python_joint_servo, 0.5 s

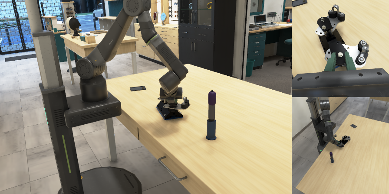R joints 51 52 88 49 65 -138, 411 -262 106, 42 58 -70, 81 -59 1, 24. Torso joints 480. Base. Camera -254 -1373 619, 39 85 -35, 90 -44 -7
arm.servo_j([0.899, 0.912, 1.532, 0.861, 1.140, -2.401])
arm.gripper.move(0.024)
torso.move(0.480)
base.move(0.000, 0.000, 0.000)

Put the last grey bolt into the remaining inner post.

arm.servo_j([0.897, 0.888, 1.537, 0.856, 1.151, -2.386])
